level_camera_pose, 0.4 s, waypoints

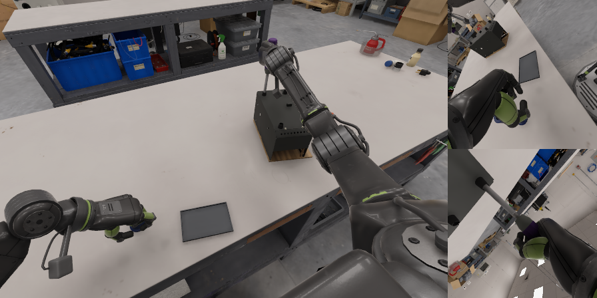R 208 313 790, 66 11 74, -74 25 62, 0, tips 35 64 103, 20 39 67, 5 37 67, -10 32 64, -23 35 63. L -213 516 211, 3 100 2, -85 4 -53, 6, tips 17 -32 106, 18 -62 108, 6 -44 74, -10 -40 66, -21 -39 60. Base. Head -26 46. Camera 607, 0 72 69, 100 0 0
R552578447566511574426525562000t500500500i500500500m500500500r500500500l500500500 L447629303503600502415504447006t500500500i500500500m500500500r500500500l500500500 B500500500 E500500

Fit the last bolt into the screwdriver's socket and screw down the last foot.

R552580447566510574426525563000t499501500i501508491m500509491r498511489l501504482 Lt500501500 E501500
